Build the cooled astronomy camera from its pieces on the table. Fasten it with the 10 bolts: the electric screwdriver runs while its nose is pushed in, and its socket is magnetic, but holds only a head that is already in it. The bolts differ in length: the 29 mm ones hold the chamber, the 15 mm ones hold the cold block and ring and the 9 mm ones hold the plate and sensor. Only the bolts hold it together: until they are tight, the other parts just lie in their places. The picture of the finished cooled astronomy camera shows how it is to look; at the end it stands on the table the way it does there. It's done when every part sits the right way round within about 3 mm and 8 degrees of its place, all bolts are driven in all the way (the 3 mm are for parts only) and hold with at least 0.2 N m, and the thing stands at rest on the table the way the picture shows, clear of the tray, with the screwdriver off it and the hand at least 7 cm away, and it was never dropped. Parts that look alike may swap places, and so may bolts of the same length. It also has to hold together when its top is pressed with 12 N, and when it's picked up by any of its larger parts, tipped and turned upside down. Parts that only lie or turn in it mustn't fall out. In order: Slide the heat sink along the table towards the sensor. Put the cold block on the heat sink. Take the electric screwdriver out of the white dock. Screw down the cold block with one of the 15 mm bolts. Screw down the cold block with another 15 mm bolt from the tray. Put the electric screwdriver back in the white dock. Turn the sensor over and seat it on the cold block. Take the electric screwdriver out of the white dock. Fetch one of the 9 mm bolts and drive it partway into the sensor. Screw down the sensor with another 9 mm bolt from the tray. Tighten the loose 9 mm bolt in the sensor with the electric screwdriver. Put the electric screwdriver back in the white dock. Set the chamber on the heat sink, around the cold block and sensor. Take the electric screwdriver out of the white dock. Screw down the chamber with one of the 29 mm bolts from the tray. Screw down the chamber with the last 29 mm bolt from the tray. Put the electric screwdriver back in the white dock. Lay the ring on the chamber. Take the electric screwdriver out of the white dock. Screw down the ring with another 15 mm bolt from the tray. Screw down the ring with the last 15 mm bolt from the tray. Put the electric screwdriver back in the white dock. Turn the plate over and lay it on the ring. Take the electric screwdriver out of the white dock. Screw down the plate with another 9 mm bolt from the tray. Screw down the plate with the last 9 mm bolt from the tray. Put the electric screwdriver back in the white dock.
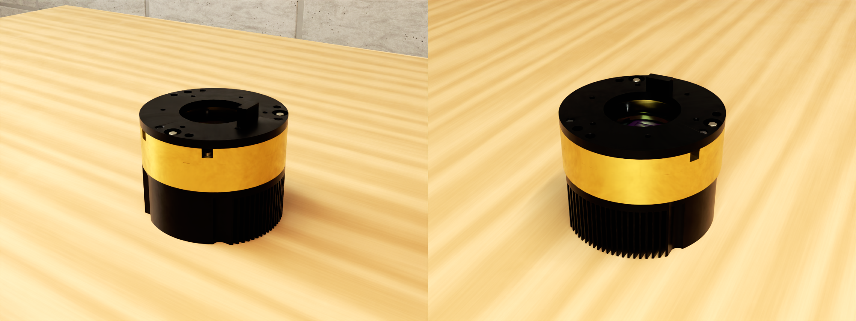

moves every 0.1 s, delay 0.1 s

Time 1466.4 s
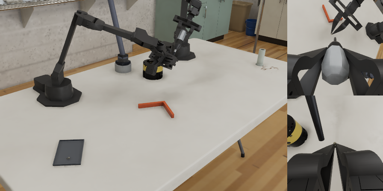C527 R537645611545575548570503429002 L547614632461579453408466519033

R489473515
R491475512
R494476508
R497477505
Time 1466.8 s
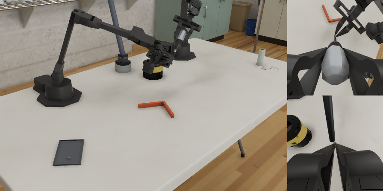C527 R534645615545575548570503429002 L547614632461579453408466519033

hold
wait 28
R501480500
R502484499
R503487498
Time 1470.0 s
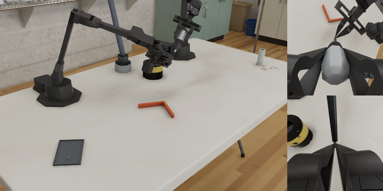C527 R533644616545575548570503429002 L547614632461579453408466519033

R502487498501501495500
hold
hold
hold
